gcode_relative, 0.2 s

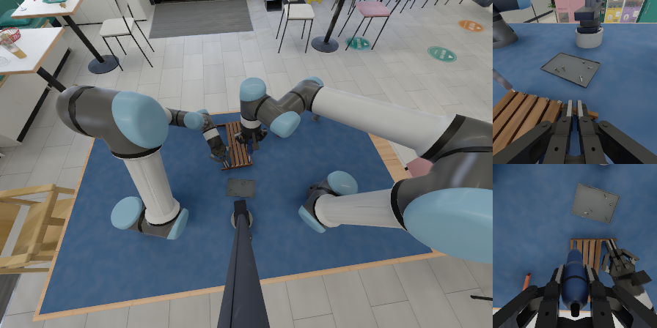R 288 -77 232, 0 0 -100, -5 100 0, 30. L 299 53 42, -79 -33 -52, -34 94 -8, 5. Camera -99 -8 842, 43 -6 -90, -13 -99 0

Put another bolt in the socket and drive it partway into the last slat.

T1 G91 G1 X0.0 Y0.0 Z-0.8 A0.0 B0.0 C0.0 S0.1
T2 G91 G1 X0.0 Y0.0 Z0.0 A0.0 B0.0 C0.0 S7.4
